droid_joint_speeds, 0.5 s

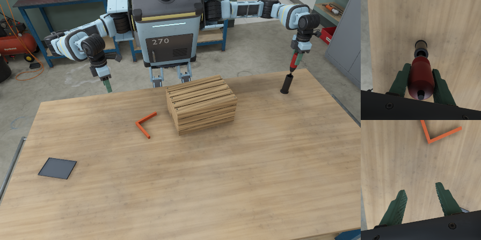R joints 108 65 -68 117 95 -105 -59, 430 -330 266, -1 0 -100, 94 35 -1, 52. L joints 146 99 -112 93 85 -99 80, 340 646 215, 0 1 -100, 100 -8 0, 37. Torso joints 427. Base. Camera 1332 -90 931, -68 7 -73, 15 99 -4

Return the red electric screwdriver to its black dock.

[0.00, 0.00, 0.00, 0.00, 0.00, 0.00, 0.00, 0.53, -0.12, 0.01, -0.10, 0.00, 0.00, 0.22, 0.00, 1.00, 0.000, 0.000, 0.000, 0.000]
